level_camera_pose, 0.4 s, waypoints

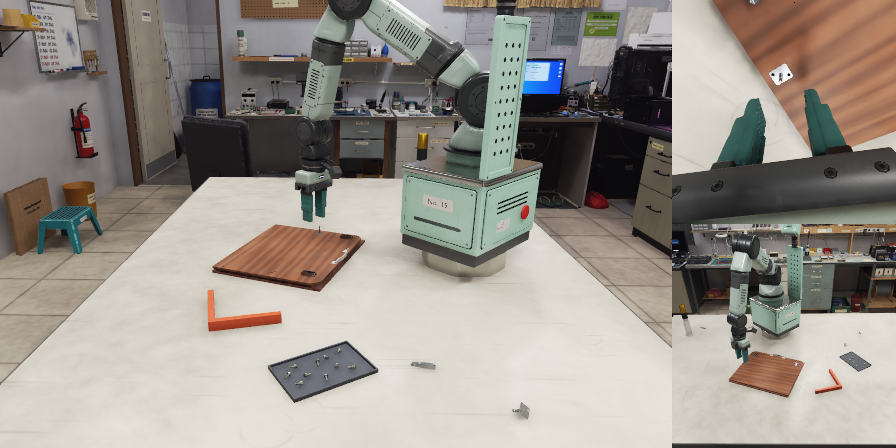R -56 423 1292, -1 100 0, -63 0 -77, 40. Camera 487, 0 33 94, 100 -1 0
R486606573499600500437500423040

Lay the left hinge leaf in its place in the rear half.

R509589599499600500437500423060
